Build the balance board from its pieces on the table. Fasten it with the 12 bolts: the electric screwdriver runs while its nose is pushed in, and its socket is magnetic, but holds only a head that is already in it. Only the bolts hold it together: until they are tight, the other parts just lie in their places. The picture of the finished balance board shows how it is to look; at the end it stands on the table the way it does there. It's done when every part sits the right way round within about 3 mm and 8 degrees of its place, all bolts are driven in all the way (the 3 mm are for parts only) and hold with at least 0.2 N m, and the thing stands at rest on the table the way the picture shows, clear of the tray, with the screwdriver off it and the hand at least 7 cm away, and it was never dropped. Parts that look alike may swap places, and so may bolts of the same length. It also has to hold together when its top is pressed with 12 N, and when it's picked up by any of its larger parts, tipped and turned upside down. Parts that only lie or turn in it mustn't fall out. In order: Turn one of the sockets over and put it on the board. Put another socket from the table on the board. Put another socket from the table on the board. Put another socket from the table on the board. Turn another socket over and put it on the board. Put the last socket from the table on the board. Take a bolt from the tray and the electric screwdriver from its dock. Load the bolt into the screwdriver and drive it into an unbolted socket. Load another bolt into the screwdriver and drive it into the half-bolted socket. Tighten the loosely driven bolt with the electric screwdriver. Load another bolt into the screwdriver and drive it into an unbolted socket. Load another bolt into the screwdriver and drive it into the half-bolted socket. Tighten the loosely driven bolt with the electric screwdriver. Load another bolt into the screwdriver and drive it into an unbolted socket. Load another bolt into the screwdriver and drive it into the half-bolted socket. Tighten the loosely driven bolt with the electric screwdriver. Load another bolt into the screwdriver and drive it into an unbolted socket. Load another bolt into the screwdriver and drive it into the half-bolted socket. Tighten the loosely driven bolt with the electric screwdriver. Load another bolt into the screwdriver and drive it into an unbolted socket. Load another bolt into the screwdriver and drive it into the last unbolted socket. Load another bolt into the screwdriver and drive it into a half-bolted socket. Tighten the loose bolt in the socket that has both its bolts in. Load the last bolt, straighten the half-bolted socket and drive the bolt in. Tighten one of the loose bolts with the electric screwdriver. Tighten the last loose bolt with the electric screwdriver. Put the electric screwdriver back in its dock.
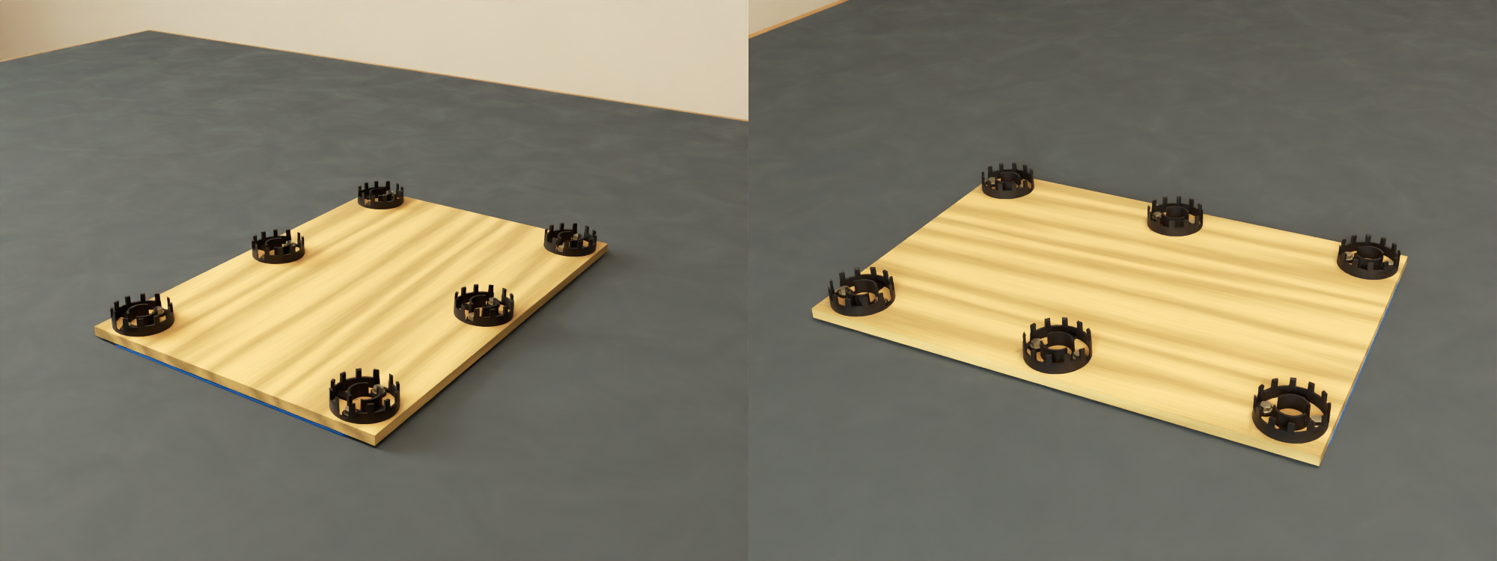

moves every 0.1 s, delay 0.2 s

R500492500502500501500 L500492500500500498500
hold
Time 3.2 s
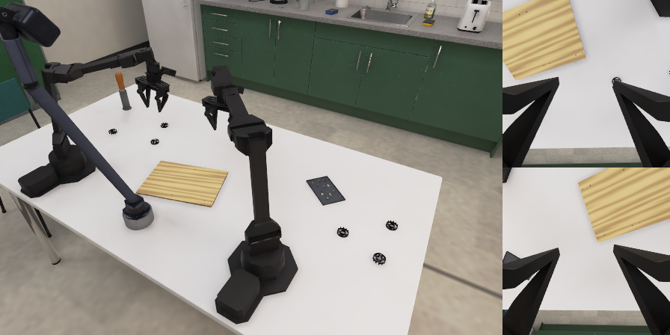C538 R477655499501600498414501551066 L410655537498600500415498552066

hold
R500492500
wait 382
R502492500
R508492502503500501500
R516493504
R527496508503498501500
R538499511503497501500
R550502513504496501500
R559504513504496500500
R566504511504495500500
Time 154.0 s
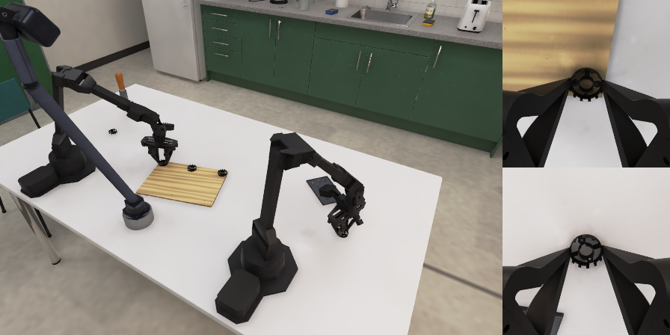C538 R583716433504600501424504435037 L411715527506600504403505524037

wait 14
L501500498500500500515
L501500498500500500505
hold
hold
L500500499500500500508
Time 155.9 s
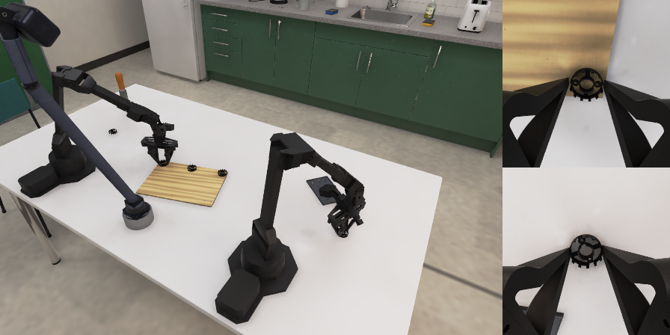C538 R583716433504600501424504435037 L411715527506600504403505524042

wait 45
L500498500
R504493501501500498500 L503492500500500498500
R506487502501500497500 L507483501500500496503
R506480505 L508476504500499496500
R504474511502499496500 L507468509500499495503
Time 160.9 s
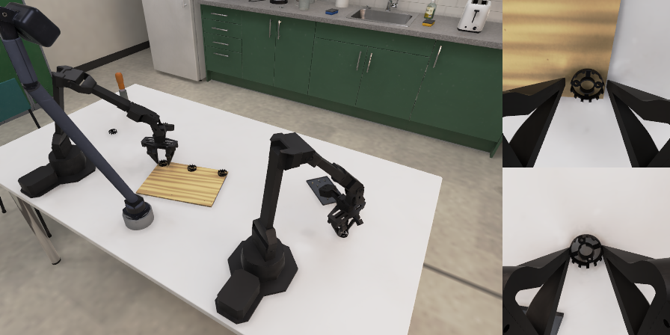C538 R583716433504600501424504435037 L411715527507600504403505524051

R501470521 L506462518500497495500
R496469532503498496500 L503460529501495495500
R488471544503497497500 L495465541501493496500
R480474554503496498500 L486472551501491497500
R470481560503495498500 L478477560501489498500
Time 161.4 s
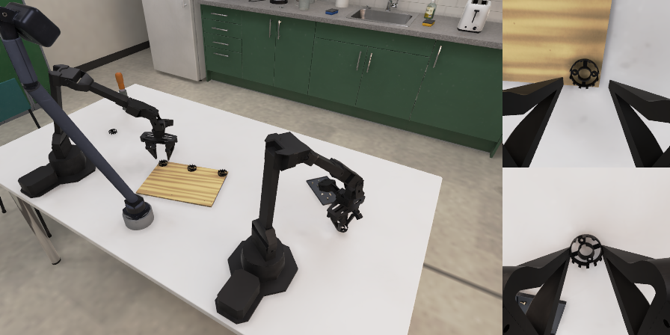C538 R581710438505600501424504435037 L410708532506600505402505521056

R462487563503495499500 L471482565501487499500
R457488562503494499500 L465486566501487499500
R453487559503494499500 L461489566502487499500
R449487556503494500500 L458491563502487498500
R445488552503495500500 L456491559502486498500
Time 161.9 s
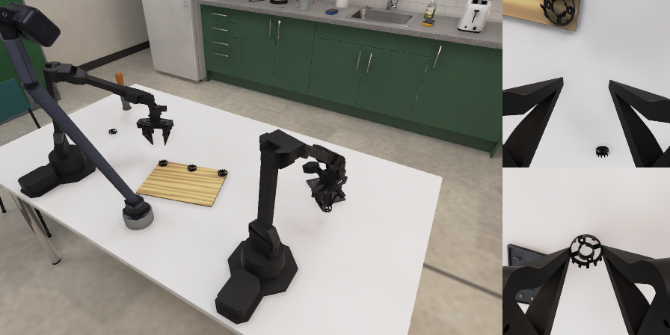C538 R569707457504600502427504431037 L402704552505600506400504508056

R442489548503495500500 L453489555502486498500
R439491543502495500500 L449487550502486499500
R436491539502495500500 L445487547502487499500
R435492534502494501500 L442487543502486499500
R434491529503494501500 L438488539502486499500
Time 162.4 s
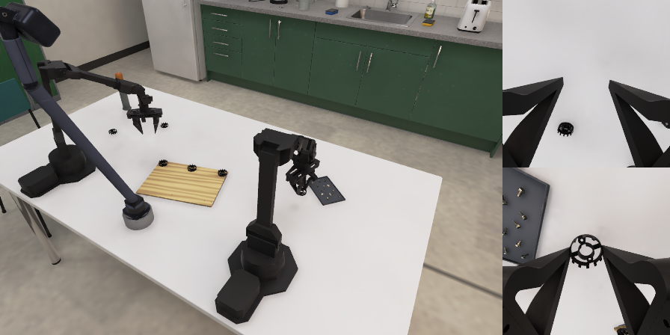C538 R545704477502600504432504427037 L382703577502600507401503487056

R433490524503495501500 L436489534502485500500
R430489519503495501500 L434489528502485500500
R426488516502495501500 L433490523502485500500
R424488510502494501500 L433492519502486500500
R424489505502495501500 L435495516502487500500
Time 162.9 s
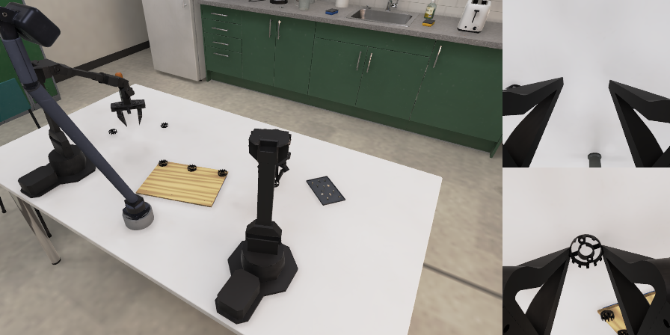C538 R519703485501600505437504423037 L357701590499600507405502468056

R425490500502495501500 L444501512501488500500
R426492496502495502500 L455509509501490500500
R427492491502494502500 L469513506
R428491486502495502500 L481515503501496500500
R430490480501495502500 L491514502
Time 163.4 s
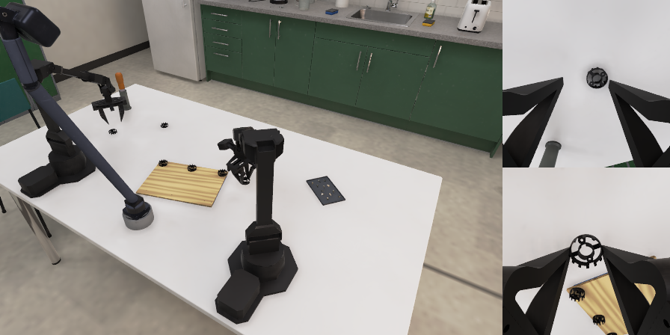C538 R490701485499600505442503419037 L334703596497600507412501453056

R433491475501495502500 L497512501
R442495473501495502500
R452499474501496501500
R465503479501497501500
R476506485500498501500
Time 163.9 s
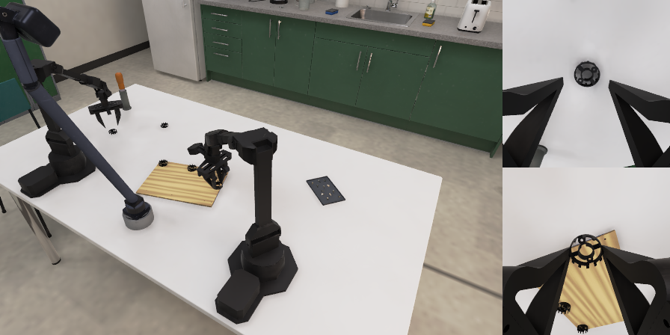C538 R465700475497600504447502415037 L331708596497600507413501451056

R486508491
R493507496
R497504499
hold
hold
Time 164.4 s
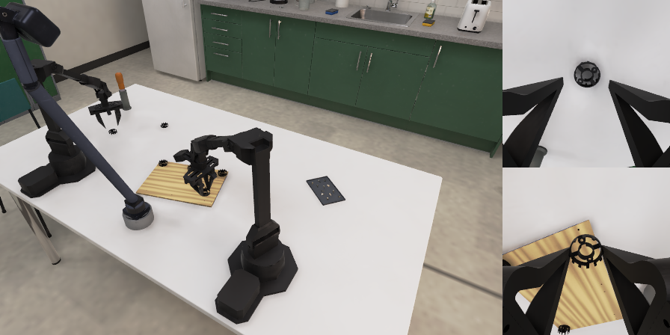C538 R457703470497600503449501414037 L331708596497600507413501451056

R498499500
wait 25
L499499502
R498500500 L500501502
R499502501 L500503502500500499503
R499507501501500500500 L500506502
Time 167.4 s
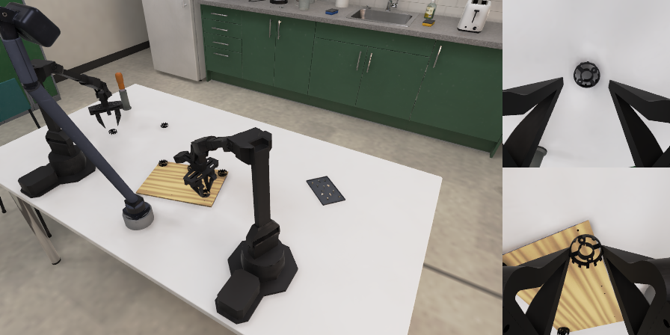C538 R457704470497600503449501414037 L331708596497600507413500451056

R499511501 L499509502501500499493
R500515503 L499512501
R502516505 L499513500501500500495
R502515505 L499512500
R503511505501500500500 L499509500
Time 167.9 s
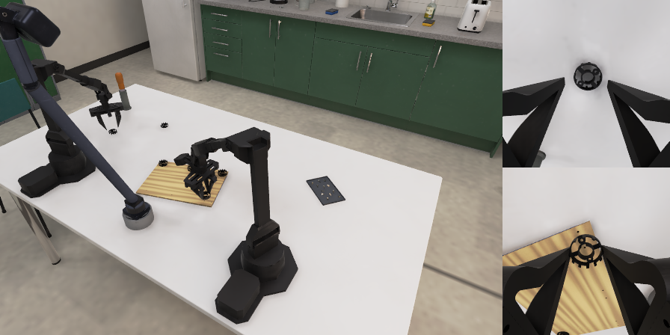C538 R457708471497600503449502414037 L332711596498600507413501451051

R504508505 L499506501
R503504504 L499504501
R503502504 L499502501501499499503
hold
hold
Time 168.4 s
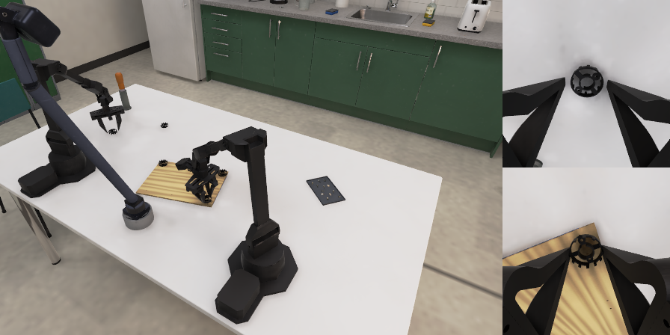C538 R458712471498600504449502414037 L331715596497600507413501451051

L499499501500500500466
hold
hold
hold
L500498502501500500490
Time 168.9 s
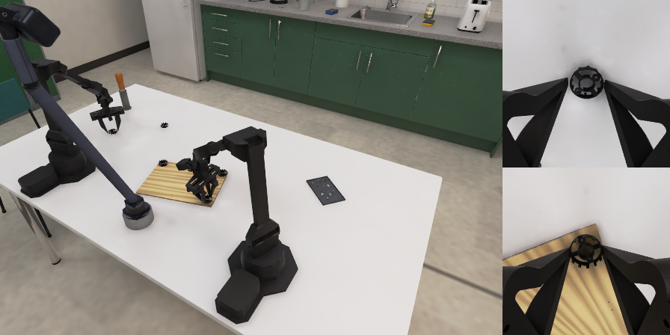C538 R458713472498600504449502414037 L331715596498600506413501451038

L500498502501500500490
L500498502501500500490
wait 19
R501499503
R503501503
R503502503
R503503502
hold
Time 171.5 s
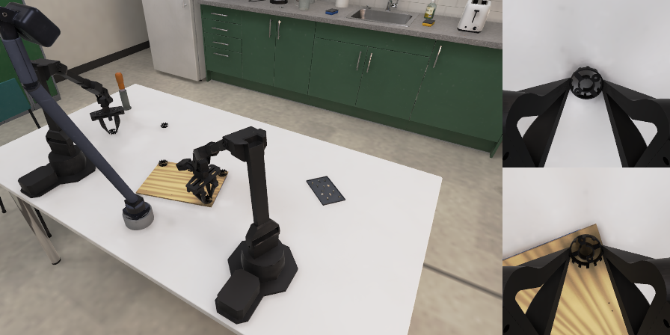C538 R459713472498600504449502414037 L331715596498600506413501451037

R501501501
hold
hold
hold
R500499501
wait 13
R500499501500500500514
R500499501500500500505
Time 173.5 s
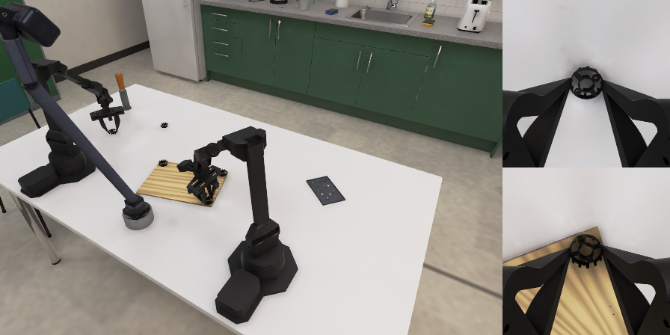C538 R459714471498600504449502414037 L331715596498600506413501451037

hold
hold
R501499504501500500508
hold
hold
